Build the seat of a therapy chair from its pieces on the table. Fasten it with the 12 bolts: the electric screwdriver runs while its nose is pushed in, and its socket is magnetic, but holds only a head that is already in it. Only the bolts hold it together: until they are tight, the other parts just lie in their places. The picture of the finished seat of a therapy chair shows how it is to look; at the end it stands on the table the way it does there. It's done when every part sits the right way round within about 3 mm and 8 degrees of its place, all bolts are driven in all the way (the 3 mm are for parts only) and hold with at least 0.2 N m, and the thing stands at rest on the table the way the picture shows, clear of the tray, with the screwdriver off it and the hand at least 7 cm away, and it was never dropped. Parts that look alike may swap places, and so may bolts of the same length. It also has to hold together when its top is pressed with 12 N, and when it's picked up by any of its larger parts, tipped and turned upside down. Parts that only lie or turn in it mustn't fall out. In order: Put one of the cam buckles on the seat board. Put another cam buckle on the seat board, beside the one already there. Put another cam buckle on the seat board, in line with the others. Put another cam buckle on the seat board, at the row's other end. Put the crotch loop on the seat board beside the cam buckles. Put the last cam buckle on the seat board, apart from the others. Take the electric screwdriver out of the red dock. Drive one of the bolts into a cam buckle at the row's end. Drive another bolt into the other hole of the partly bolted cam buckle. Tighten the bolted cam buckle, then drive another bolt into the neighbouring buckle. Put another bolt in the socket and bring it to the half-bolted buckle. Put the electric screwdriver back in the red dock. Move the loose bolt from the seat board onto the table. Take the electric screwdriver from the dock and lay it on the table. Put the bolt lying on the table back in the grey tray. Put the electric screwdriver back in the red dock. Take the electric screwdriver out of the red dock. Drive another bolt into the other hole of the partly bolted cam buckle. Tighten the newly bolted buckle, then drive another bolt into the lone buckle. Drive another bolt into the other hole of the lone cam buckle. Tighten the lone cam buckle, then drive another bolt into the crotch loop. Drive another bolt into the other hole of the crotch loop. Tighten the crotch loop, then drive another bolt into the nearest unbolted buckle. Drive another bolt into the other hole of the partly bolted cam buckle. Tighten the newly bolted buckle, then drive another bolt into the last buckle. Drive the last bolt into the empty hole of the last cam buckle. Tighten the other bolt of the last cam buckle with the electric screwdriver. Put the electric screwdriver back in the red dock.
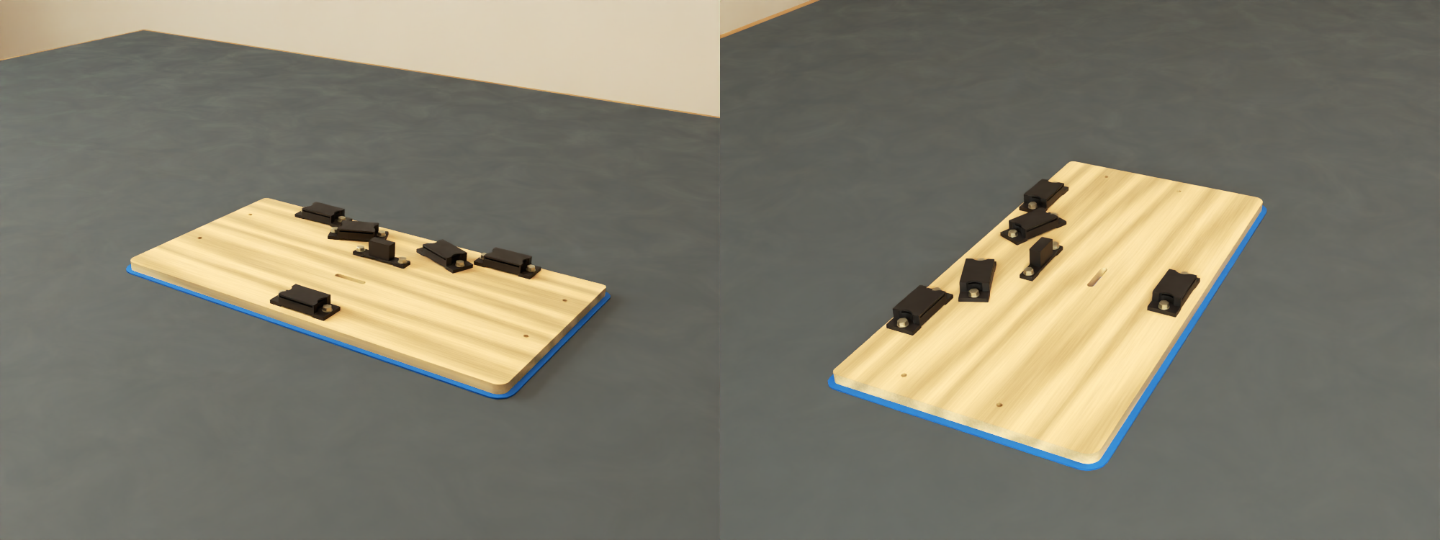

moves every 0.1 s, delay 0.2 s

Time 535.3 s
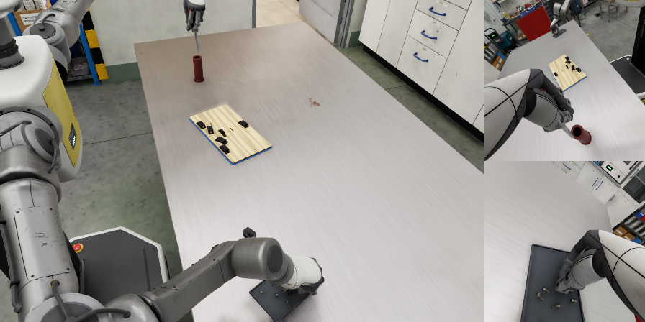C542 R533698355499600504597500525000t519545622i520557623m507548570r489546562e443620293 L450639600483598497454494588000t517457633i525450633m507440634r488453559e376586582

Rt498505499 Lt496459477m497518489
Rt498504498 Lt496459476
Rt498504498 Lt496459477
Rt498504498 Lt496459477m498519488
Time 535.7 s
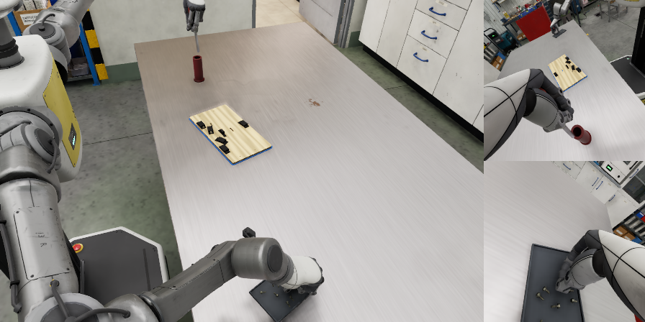C542 R533697355499600504597500525000t519545622i520557623m507548570r489546562e443620293 L450639600483598497454494588000t517457633i525450633m508441634r488453560e376586582

Rt498504498 Lt496459477m498520488
Rt498504498 Lt496460477
Rt498504498 Lt496460477m498519488
Rt498505499 Lt496459477
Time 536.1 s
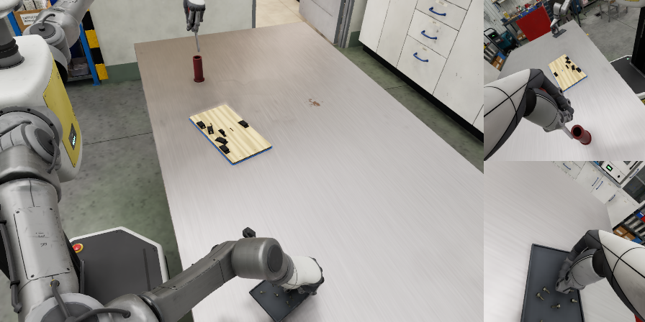C542 R533698355499600504597500525000t519545622i520557623m507548570r489546562e443620293 L450639600483598497454494588000t517457633i525450633m507442634r488453559e376586582

Rt498505499 Lt496459477m497518489
Rt498505499 Lt496459477
Rt498504498 Lt496459477
Rt498504498 Lt496459476i495517491m496516490
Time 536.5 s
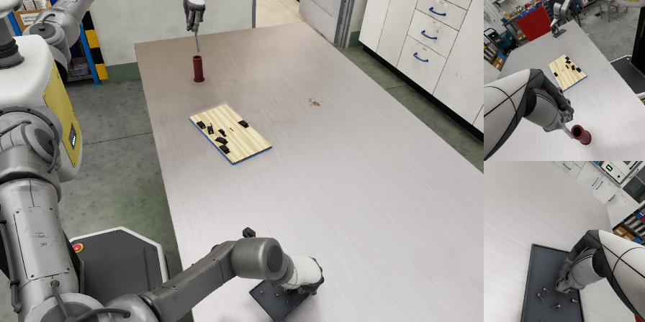C542 R533697355499600504597500525000t519545622i520557623m507548570r489546562e443620293 L450639600483598497454494588000t517457633i525450633m509442634r488453560e376586582

Rt498504498 Lt496459477
Rt498504498 Lt496459476m496515491
Rt498504498 Lt496459476
Rt498504498 Lt496459476i495518490
Rt498505499 Lt496460477m499519488
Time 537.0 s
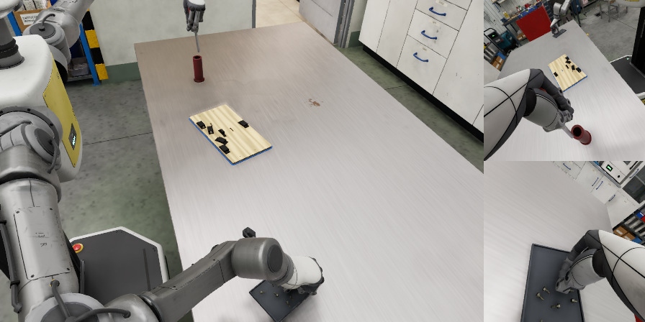C542 R533698355499600504597500525000t519545622i520557623m507548570r489546562e443620293 L450639600483598497454494588000t518456633i524449634m506442634r488453560e376586582

Rt498505499 Lt496460477m499520487
Rt498505499 Lt496460477
Rt498504498 Lt496460477m499518489
Rt498504498 Lt496459476m498515491
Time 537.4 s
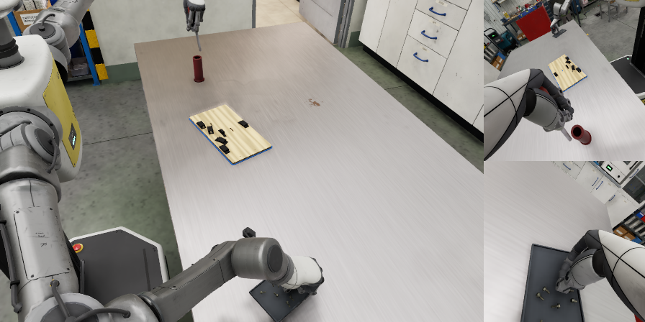C542 R533697355499600504597500525000t519545622i520557623m507548570r489546562e443620293 L450639600483598497454494588000t518456633i525449634m508444633r488453560e376586582

Rt498504498 Lt496459476
Rt498504498 Lt496459476m499517489
Rt498504498 Lt496460477m500519488
Rt498504498 Lt496460476
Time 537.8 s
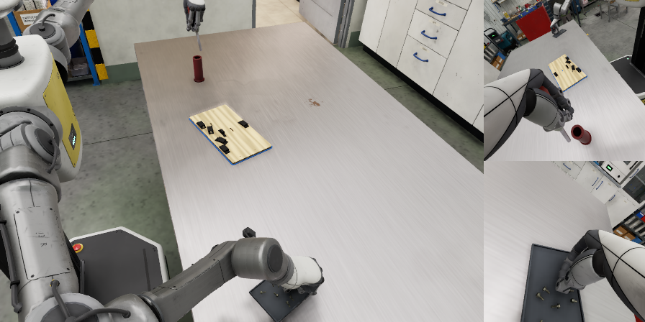C542 R533698355499600504597500525000t519545622i520557623m507548570r489546562e443620293 L450639600483598497454494588000t518456633i525449634m505444634r488453559e376586582

Rt498505499 Lt496459476m499516489
Rt498505499 Lt496459476
Rt498505499 Lt496459476
Rt498504498 Lt496459476m498515490
Rt498504498 Lt496459476
Rt498504498 Lt496459476m498514491
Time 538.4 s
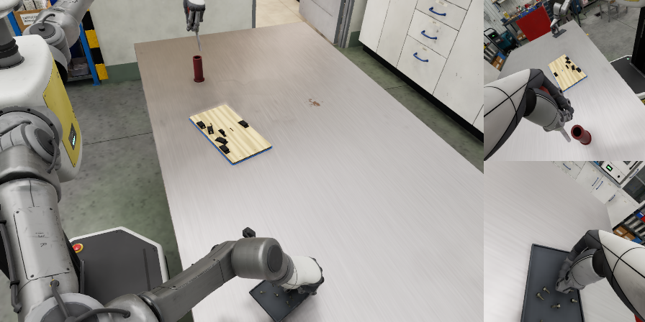C542 R533697355499600504597500525000t519545622i520557623m507548570r489546562e443620293 L450639600483598497454494588000t518456633i525449634m507444633r488453559e376586582

Rt498504498 Lt496459476i494519490m497511493
Rt498504498 Lt496459476
Rt498504498 Lt496459476m498514492
Rt498505499 Lt496460476m498515491
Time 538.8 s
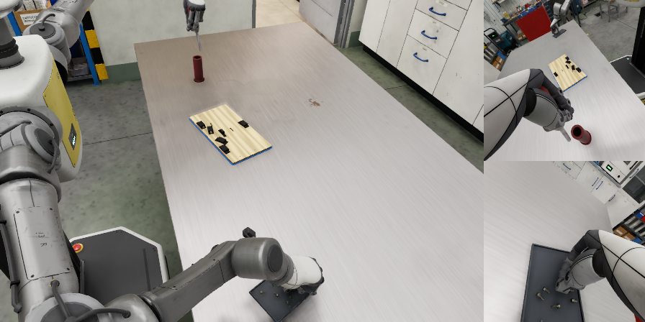C542 R533698355499600504597500525000t519545622i520557623m507548570r489546562e443620293 L450639600483598497454494588000t518455633i525449634m507444633r488453560e376586582

Rt498505499 Lt495460476m499516490
Rt498505499 Lt495460476m499517489
Rt498504498 Lt496460476m498515490
Rt498504498 Lt496460476m499516490
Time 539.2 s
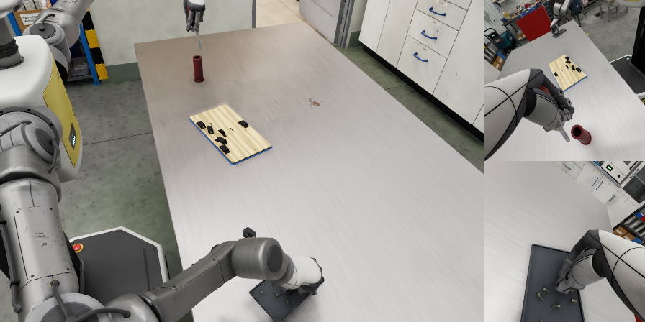C542 R533698355499600504597500525000t519545622i520557623m507548570r489546562e443620293 L450639600483598497454494588000t518454633i526449634m506444634r488453559e376586582

Rt498504498 Lt496460476m498514491
Rt498504498 Lt496460476m498513492
Rt498504498 Lt496460476m498514491
Rt498504498 Lt496460476m498515491
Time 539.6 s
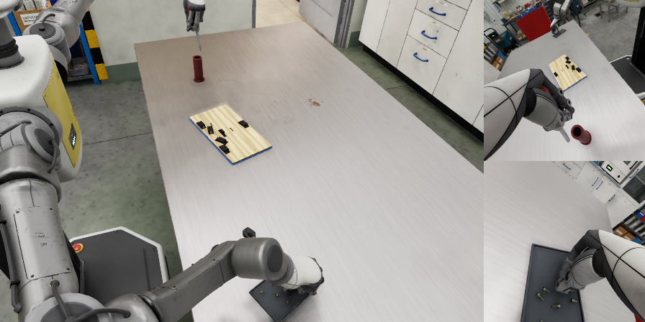C542 R533698355499600504597500525000t519545622i520557623m507548570r489546562e443620293 L450639600483598497454494588000t518454633i526449634m507445633r488453559e376586582

Rt498505499 Lt496460476m500517489
Rt498505499 Lt496460476m498514492
Rt498505499 Lt496460476m497511494
Rt498504498 Lt496460476m498513492
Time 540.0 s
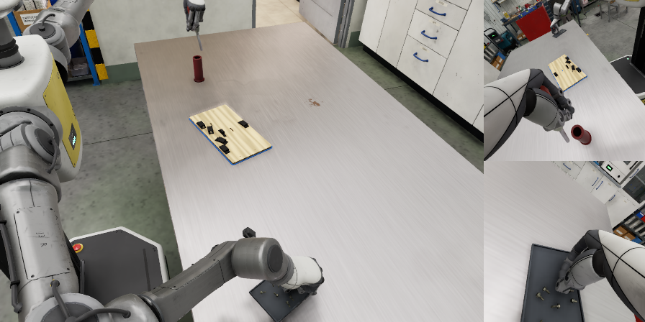C542 R533698355499600504597500525000t519545622i520557623m507548570r489546562e443620293 L450639600483598497454494588000t518454633i526449634m507446633r488453559e376586582

Rt498504498 Lt496460476m499516490
Rt498504498 Lt496460476m502519486
Rt498504498 Lt496460476m499513492
Rt498504498 Lt506460476i493520490m498513491
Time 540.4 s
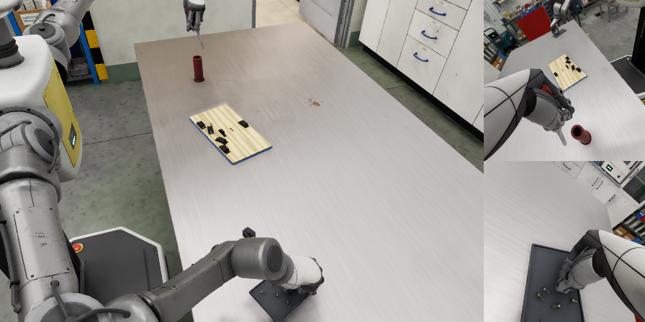C542 R533698355499600504597500525000t519545622i520557623m507548570r489546562e443620293 L450639600483598497454494588000t518454632i526448635m507448633r488453559e376586582

Rt498504498 Lt505460476m499510493
Rt498505499 Lt505461476i492522489
Rt498505499 Lt505461476i492523488m499511493
Rt498505499 Lt505461476
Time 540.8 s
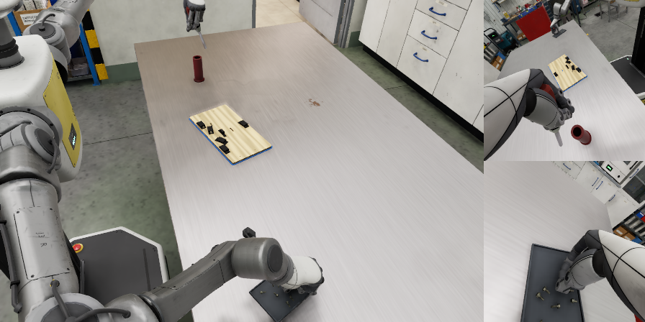C542 R533698355499600504597500525000t519545622i520557623m507548570r489546562e443620293 L450639600483598497454494588000t518452632i526447635m506451631r488453559e376586582

Rt498504498 Lt505460475
Rt498504498 Lt505460475
Rt498504498 Lt505460475
Rt498504498 Lt505461475
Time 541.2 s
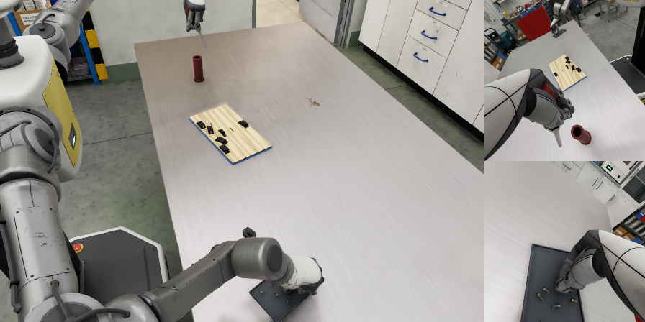C542 R533698355499600504597500525000t519545622i520557623m507548570r489546562e443620293 L450639600483598497454494588000t518452633i526447635m506451631r488453559e376586582

Rt498504498 Lt505461475m499512492
Rt498504498 Lt505461475
Rt498505499 Lt505460475
Rt498505499 Lt506460475
Rt498505499 Lt506460475
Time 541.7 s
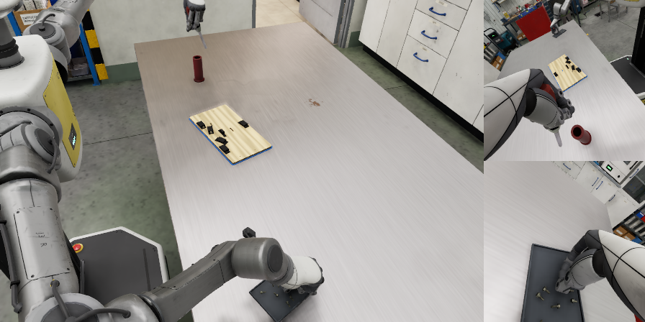C542 R533698355499600504597500525000t519545622i520557623m507548570r489546562e443620293 L450639600483598497454494588000t518452633i526447635m506452631r488453559e376586582

Rt498504498 Lt506460475
Rt498504498 Lt506460475
Rt498504498 Lt506460475
Rt498504498 Lt506460475
Rt498504498 Lt506460475
Rt498504498 Lt506460475
Rt498505499 Lt506460475
Rt498505499 Lt506460475
Rt498505499 Lt506460475
Rt498504498 Lt506460475
Rt498504498 Lt506460475
Rt498504498 Lt506460475
Rt498504498 Lt506460475
Rt498504498 Lt506460475
Rt498504498 Lt506460475
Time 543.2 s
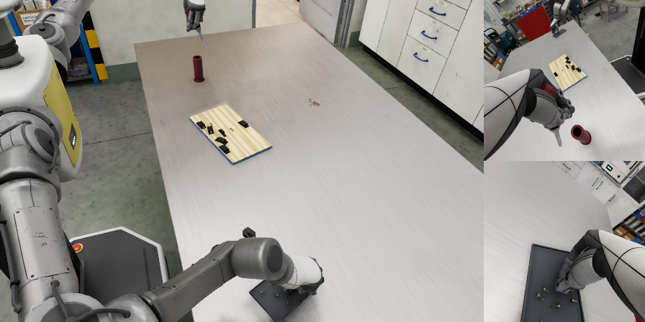C542 R533698355499600504597500525000t519545622i520557623m507548570r489546562e443620293 L450639600483598497454494588000t518452633i527447635m506452631r488453559e376586582

Rt498505499 Lt506460475
Rt498505499 Lt506460475
Rt498505499 Lt506460475
Rt498504498 Lt506460475
Rt498504498 Lt506460475
Rt498504498 Lt506460475
Rt498504498 Lt506460475
Rt498504499 Lt506460475
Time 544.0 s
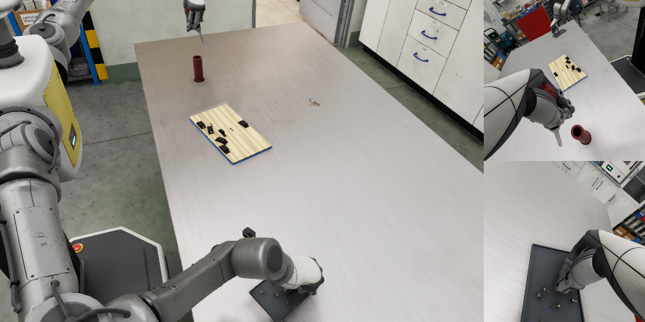C542 R533698355499600504597500525000t519545622i520557623m507548570r489546562e443620293 L450639600483598497454494588000t518452633i527447635m506452631r488453559e376586582

Rt498504499 Lt506460475
Rt498504499 Lt506460475
Rt498504498 Lt506460475
Rt498504498 Lt506460475
Rt498504498 Lt506460475
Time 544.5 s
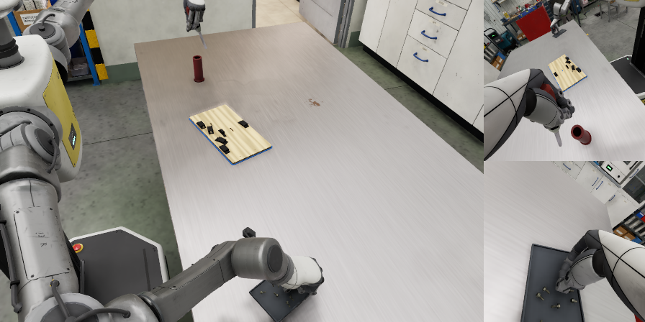C542 R533698355499600504597500525000t519545622i520557623m507548570r489546562e443620293 L450639600483598497454494588000t518452633i527447635m506452631r488453559e376586582

Rt498504499 Lt506460475
Rt498504499 Lt506460475
Rt498504499 Lt506460475
Rt498504498 Lt506460475
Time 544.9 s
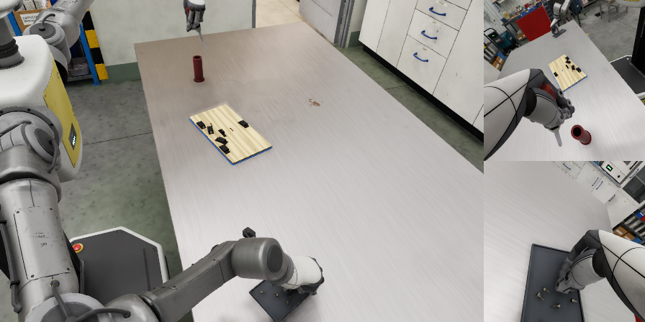C542 R533698355499600504597500525000t519545622i520557623m507548570r489546562e443620293 L450639600483598497454494588000t518452633i527447635m506452631r488453559e376586582

Rt498504498 Lt506460475
Rt498504498 Lt506460475
Rt498504499 Lt506460475
Rt498504499 Lt506460475
Rt498504499 Lt506460475
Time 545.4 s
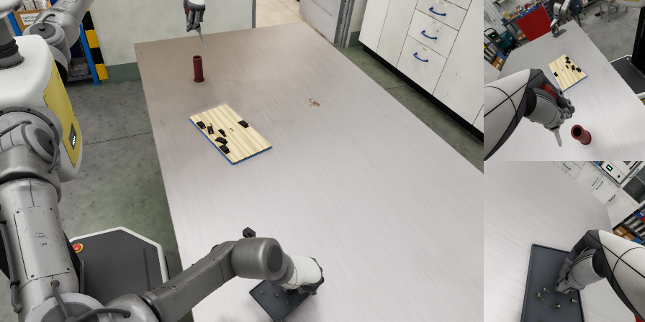C542 R533698355499600504597500525000t519545622i520557623m507548570r489546562e443620293 L450639600483598497454494588000t518452633i527447635m506452631r488453559e376586582

Rt498504499 Lt506460475
Rt498504498 Lt506460475
Rt498504498 Lt506460475
Rt498504498 Lt506460475
Rt498504499 Lt506460475
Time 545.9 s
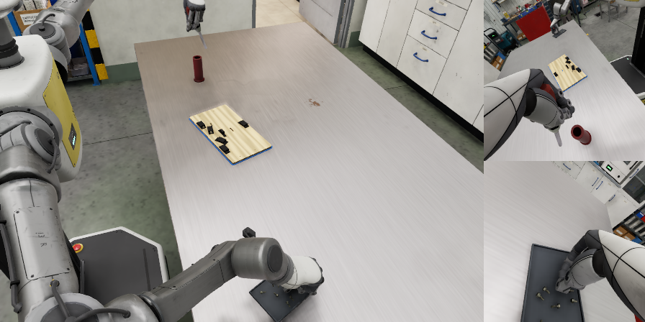C542 R533698355499600504597500525000t519545622i520557623m507548570r489546562e443620293 L450639600483598497454494588000t518452633i527447635m506452631r488453559e376586582

Rt498504499 Lt506460475
Rt498504499 Lt506460475
Rt498504499 Lt506460475
Rt498504499 Lt506460475
Rt498504498 Lt506460475
Rt498504498 Lt506460475
Rt498504498 Lt506460475
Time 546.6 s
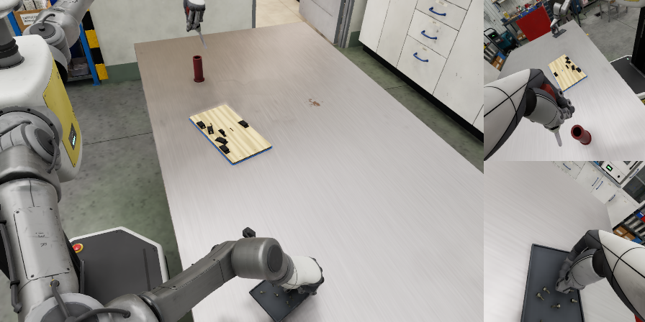C542 R533698355499600504597500525000t519545622i520557623m507548570r489546562e443620293 L450639600483598497454494588000t518452633i527447635m506452631r488453559e376586582

Rt498504499 Lt506460475
Rt498504499 Lt506460475
Rt498504499 Lt506460475
Rt498504499 Lt506460475
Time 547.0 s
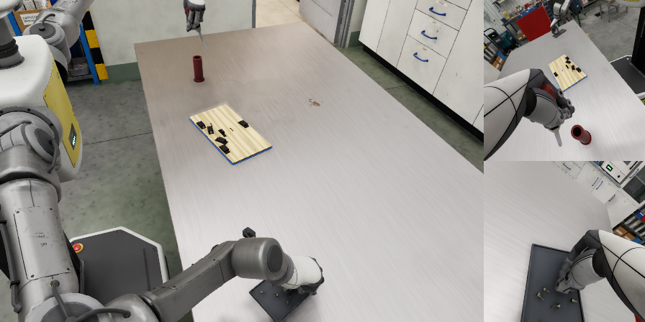C542 R533698355499600504597500525000t519545622i520557623m507548570r489546562e443620293 L450639600483598497454494588000t518452633i527447635m506452631r488453559e376586582

Rt498504498 Lt506460475
Rt498504498 Lt506460475
Rt498504498 Lt506460475
Rt498504499 Lt506460475
Rt498504499 Lt506460475
Rt498504499 Lt506460475
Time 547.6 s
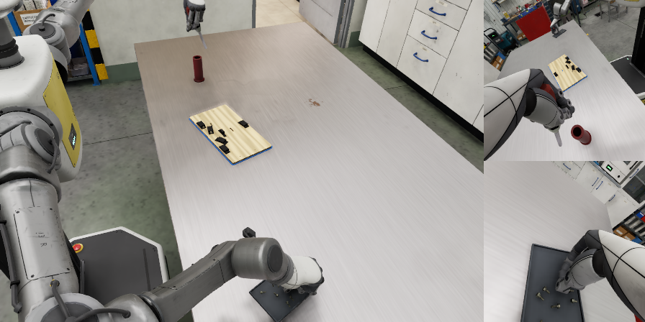C542 R533698355499600504597500525000t519545622i520557623m507548570r489546562e443620293 L450639600483598497454494588000t518452633i527447635m506452631r488453559e376586582

Rt498504499 Lt506460475
Rt498504498 Lt506460475
Rt498504498 Lt506460475
Rt498504498i501496498 Lt506460475
Rt498504499 Lt506460475
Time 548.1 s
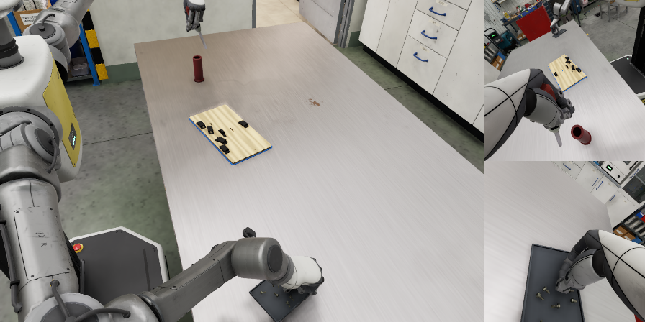C542 R533698355499600504597500525000t519545622i520557623m507548570r489546562e443620293 L450639600483598497454494588000t518452633i527447635m506452631r488453559e376586582

Rt498504499 Lt506460475
Rt498504499 Lt506460475
Rt498504499 Lt506460475
Rt498504499 Lt506460475
Rt498504499 Lt506460475
Rt498504499 Lt506460475
Rt498504499 Lt506460475
Rt498504499 Lt506460475
Rt498504499 Lt506460475
Rt498504499 Lt506460475
Rt498504498 Lt506460475
Rt498504498 Lt506460475
Rt498504499 Lt506460475
Rt498504499 Lt506460475
Rt498504499 Lt506460475
Rt498504499 Lt506460475
Rt498504499 Lt506460475
Rt498504499 Lt506460475
Rt498504499 Lt506460475
Rt498504499 Lt506460475
Rt498504499 Lt506460475
Rt498504498 Lt506460475
Rt498504498 Lt506460475
Rt498504499 Lt506460475
Rt498504499 Lt506460475
Rt498504499 Lt506460475
Rt498504499 Lt506460475
Rt498504499 Lt506460475
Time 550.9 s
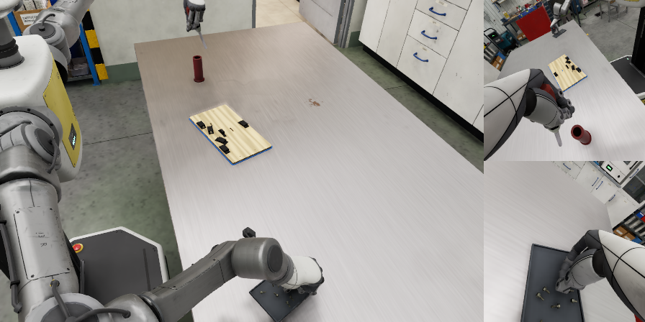C542 R533698355499600504597500525000t519545622i520557623m507548570r489546562e443620293 L450639600483598497454494588000t518452633i527447635m506452631r488453559e376586582

Rt498504499 Lt506460475
Rt498504499 Lt506460475
Rt498504499 Lt506460475
Rt498504498 Lt506460475
Rt498504498 Lt506460475
Rt498504499 Lt506460475
Rt498504499 Lt506460475
Rt498504499 Lt506460475
Rt498504499 Lt506460475
Rt498504499 Lt506460475
Rt498504499 Lt506460475
Rt498504499 Lt506460475
Rt498504499 Lt506460475
Rt498504498 Lt506460475
Rt498504498 Lt506460475
Rt498504499 Lt506460475
Rt498504499 Lt506460475
Rt498504499 Lt506460475
Rt498504499 Lt506460475
Rt498504499 Lt506460475
Rt498504499 Lt506460475
Rt498504499 Lt506460475
Rt498504499 Lt506460475
Rt498504498 Lt506460475
Rt498504498 Lt506460475
Rt498504499 Lt506460475
Rt498504499 Lt506460475
Rt498504499 Lt506460475
Rt498504499 L499498499499499500500t506460475
Rt498504499 L499498499498497501500t506460475
Rt498504499 L499497498496495503500t506460475
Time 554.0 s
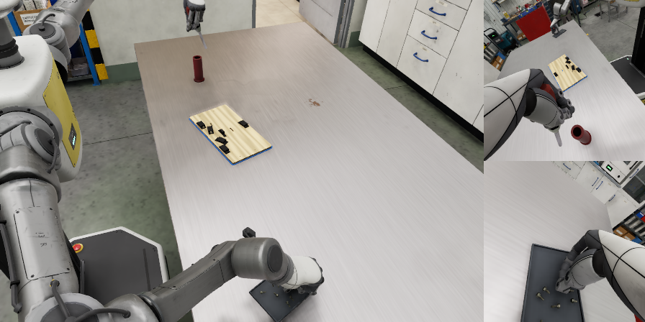C542 R533698355499600504597500525000t519545622i520557623m507548570r489546562e443620293 L450639600483598497454494588000t518452633i527447635m506452631r488453559e376586582

Rt498504499 L499497498494492504500t506460475
Rt498504498 L500497498492491504500t506460475
Rt498504498 L499497498492490505500t506460475
Rt498504498 L499497498492490505500t506460475
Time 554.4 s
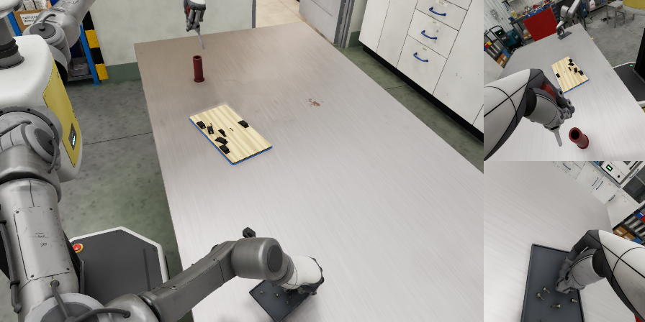C542 R533698355499600504597500525000t519545622i520557623m507548570r489546562e443620293 L449639599479597488446499584000t518452633i527447635m506452631r488453559e378587582

Rt498504499 L498497498491490505500t506460475e507501499
Rt498504499 L498497498491490504500t506460475
Rt498504499 L498497498492490504500t506460475
Rt498504499 L498498498493492504500t506460475
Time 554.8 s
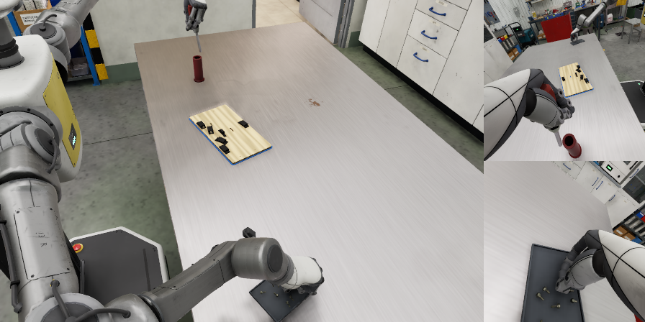C542 R533698355499600504597500525000t519545622i520557623m507548570r489546562e443620293 L449638598475592471433505574000t518452633i527447635m506452631r488453559e379588582

Rt498504499 L499497498495494503500t506460475
Rt498504499 L499500498497496502500t506460475
Rt498504499 L499504499t506460475
Rt498504499 L499509499t506460475
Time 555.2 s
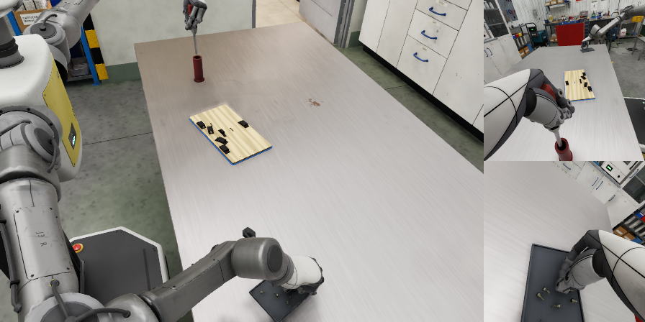C542 R533698355499600504597500525000t519545622i520557623m507548570r489546562e443620293 L448638597473588460425508566000t518452633i527447635m506452631r488453559e379589582

Rt498504498 L500513499t506460475
Rt498504498 L500514499t506460475
Rt498504498 L499514499t506460475
Rt498504499 L499513499t506460475
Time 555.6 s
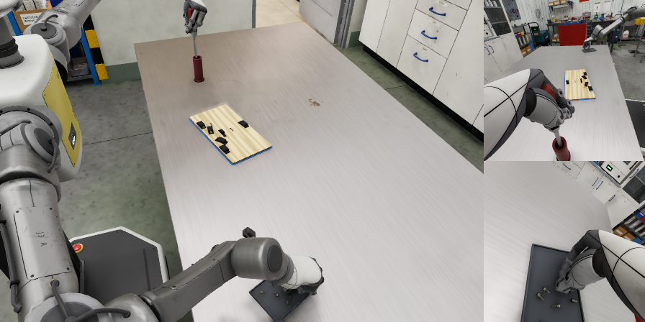C542 R533698355499600504597500525000t519545622i520557623m507548570r489546562e443620293 L449643596473587459425508565000t518452633i527447635m506452631r488453559e380591582

Rt498504499 L499513498t506460475
Rt498504499 L499511498t506460475
Rt498504499 L499507499t506460475
Rt498504499 Lt506460475
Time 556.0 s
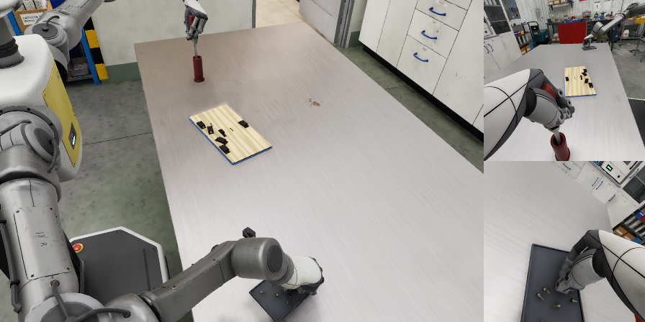C542 R533698355499600504597500525000t519545622i520557623m507548570r489546562e443620293 L448649596473587459425508565000t518452633i527447635m506452631r488453559e380594583

Rt498504499 L499499499t506460475
Rt498504499 Lt506460475
Rt498504499 Lt506460475
Rt498504499 Lt506460475
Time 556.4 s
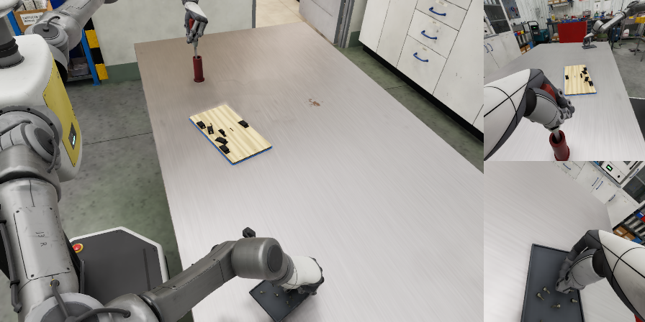C542 R533698355499600504597500525000t519545622i520557623m507548570r489546562e443620293 L448651596473587459425508565000t518452633i527447635m506452631r488453559e380594583

Rt498504498 Lt506460475
Rt498504498 Lt506460475
Rt498504499 Lt506460475
Rt498504499 Lt506460475
Rt498504499 Lt506460475
Rt498504499 Lt506460475
Rt498504499 Lt506460475
Rt498504499 Lt506460475
Rt498504499 Lt506460475
Rt498504498 Lt506460475
Rt498504498 Lt506460475
Rt498504499 Lt506460475
Rt498504499 Lt506460475
Rt498504499 Lt506460475
Rt498504499 Lt506460475
Rt498504499 Lt506460475
Rt498504499 Lt506460475
Rt498504499 Lt506460475
Rt498504498 Lt506460475
Rt498504498 Lt506460475
Rt498504499 Lt506460475
Rt498504499 Lt506460475
Rt498504499 Lt506460475
Rt498504499 Lt506460475
Rt498504499 Lt506460475
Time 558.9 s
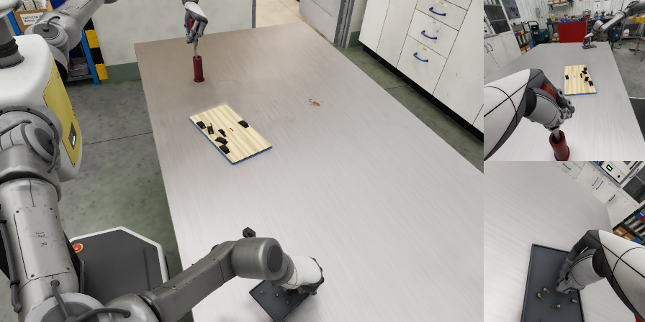C542 R533698355499600504597500525000t519545622i520557623m507548570r489546562e443620293 L448651596473587459425508565000t518452633i527447635m506452631r488453559e380594583

Rt498504499 Lt506460475
Rt498504499 Lt506460475
Rt498504498 Lt506460475
Rt498504498 Lt506460475
Rt498504499 Lt506460475
Rt498504499 Lt506460475
Rt498504499 Lt506460475
Rt498504499 Lt506460475
Rt498504499 Lt506460475
Rt498504499 Lt506460475
Rt498504498 Lt506460475
Rt498504498 Lt506460475
Rt498504499 Lt506460475
Rt498504499 Lt506460475
Rt498504499 Lt506460475
Rt498504499 L499500499t506460475
Rt498504499 L499504499t506460475
Rt498504499 L500508499t506460475
Rt498504498 L500512499t506460475
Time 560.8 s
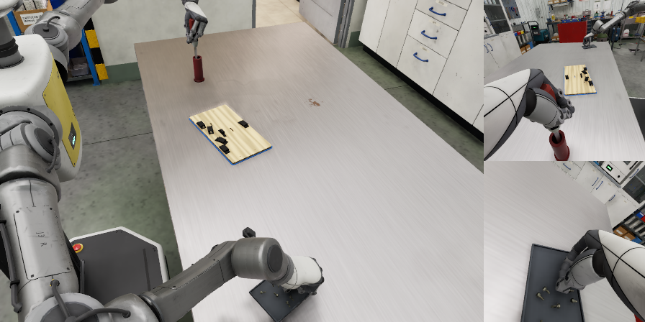C542 R533698355499600504597500525000t519545622i520557623m507548570r489546562e443620293 L448652596473587459425508565000t518452633i527447635m506452631r488453559e380595583

Rt498504498 L499514499t506460475e502513501
Rt498504499 L499512499t506460475
Rt498504499 L500508499t506460475
Rt498504499 L500503499t506460475
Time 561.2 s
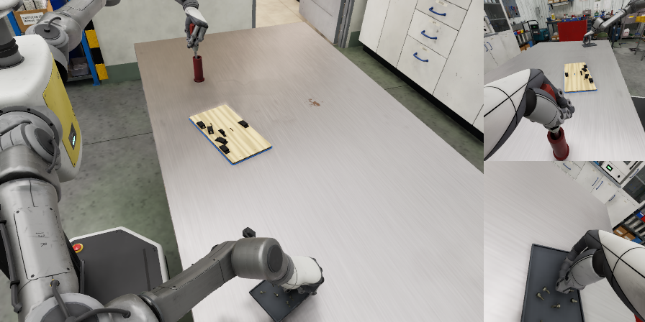C542 R533698355499600504597500525000t519545622i520557623m507548570r489546562e443620293 L448658596473587459425508565000t518452633i527447635m506452631r488453559e380599583

Rt498504499 Lt506460475
Rt498504499 Lt506460475
Rt498504499 Lt506460475
Rt498504498 Lt506460475
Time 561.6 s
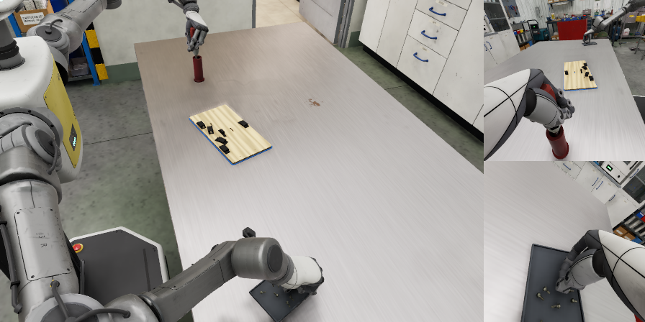C542 R533698355499600504597500525000t519545622i520557623m507548570r489546562e443620293 L448660596473587459425508565000t518452633i527447635m506452631r488453559e380600583

Rt498504498 Lt506460475
Rt498504499 Lt506460475
Rt498504499 Lt506460475
Rt498504499 Lt506460475
Rt498504499 L500499499t506460475
Rt498504499 L500501500t506460475
Rt498504499 L500503500t506460475
Rt498504499 L499504499t506460475
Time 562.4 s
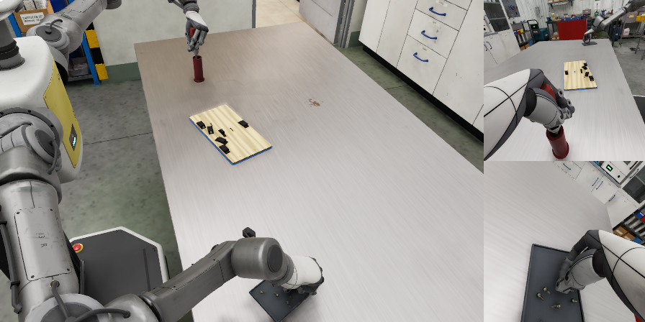C542 R533698355499600504597500525000t519545622i520557623m507548570r489546562e443620293 L449660596473587459425508565000t518452633i527447635m506452631r488453559e381600583

Rt498504498 L499504499t506460475
Rt498504498 L499504500t506460475e501509501
Rt498504498 L499504500t506460475
Rt498504499 L499504499t506460475
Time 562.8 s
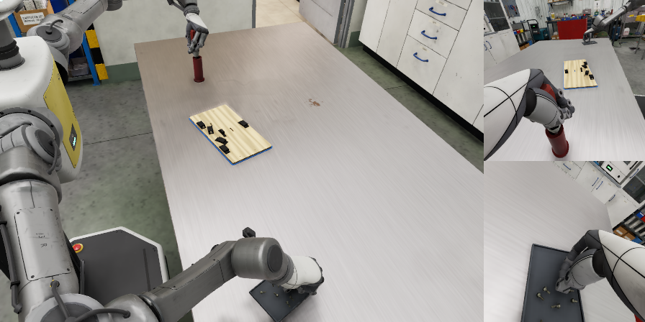C542 R533698355499600504597500525000t519545622i520557623m507548570r489546562e443620293 L449663597473587459425508565000t518452633i527447635m506452631r488453559e381602584

Rt498504499 L499503498t506460475
Rt498504499 L499505498t506460475
R499500500t498504499 L500498499t506460475i491523488
R500500500t498504499 Lt506460475
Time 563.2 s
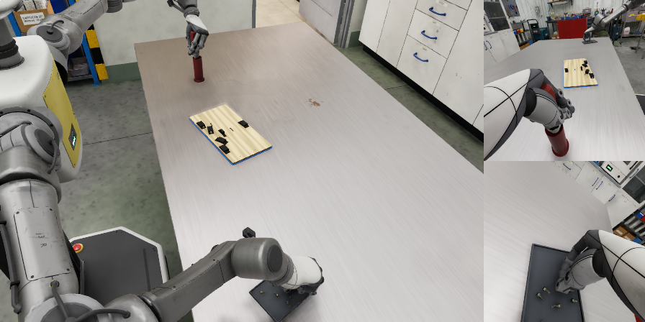C542 R533698355499600504597500525000t519545622i520557623m507548570r489546562e443620293 L449664596474588459425508565000t518452633i527447635m506452630r488453559e380603584

Rt498504499 Lt506460475
R499500499t498504498 Lt506460475
Rt498504498 Lt506460475
Rt498504498 Lt506460475
